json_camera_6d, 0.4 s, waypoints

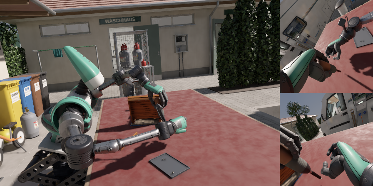R 180 152 998, -5 19 98, 96 -27 10, 12, tips 17 27 106, 17 67 107, 6 43 74, -10 40 66, -21 39 59. L 100 70 1010, 24 93 27, -83 5 56, 25, tips 15 -26 124, 20 -65 125, 4 -66 126, -13 -59 121, -27 -61 109. Base. Camera 481, -9 -97 -22
{"right": {"position": [0.180, 0.152, 0.998], "rotation": [-0.282, -0.944, 0.169, 0.958, -0.268, 0.100], "gripper": 0.012, "thumb": [0.017, 0.027, 0.106], "index": [0.017, 0.067, 0.107], "middle": [0.006, 0.043, 0.074], "ring": [-0.010, 0.040, 0.066], "little": [-0.021, 0.039, 0.059]}, "left": {"position": [0.100, 0.070, 1.010], "rotation": [-0.510, 0.353, -0.784, -0.826, 0.050, 0.561], "gripper": 0.025, "thumb": [0.015, -0.026, 0.124], "index": [0.020, -0.065, 0.125], "middle": [0.004, -0.066, 0.126], "ring": [-0.013, -0.059, 0.121], "little": [-0.027, -0.061, 0.109]}, "base": [0.000, 0.000, 0.000]}

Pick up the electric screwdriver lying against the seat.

{"right": {"position": [0.179, 0.152, 0.998], "rotation": [-0.282, -0.944, 0.169, 0.958, -0.269, 0.100], "gripper": 0.010, "thumb": [0.017, 0.030, 0.106], "index": [0.017, 0.064, 0.107], "middle": [0.006, 0.043, 0.073], "ring": [-0.010, 0.040, 0.065], "little": [-0.021, 0.039, 0.059]}, "left": {"position": [0.100, 0.069, 1.011], "rotation": [-0.510, 0.354, -0.784, -0.826, 0.051, 0.561], "gripper": 0.010, "thumb": [0.017, -0.057, 0.113], "index": [0.020, -0.047, 0.119], "middle": [0.005, -0.053, 0.120], "ring": [-0.013, -0.059, 0.121], "little": [-0.027, -0.061, 0.109]}, "base": [0.000, 0.000, 0.000]}
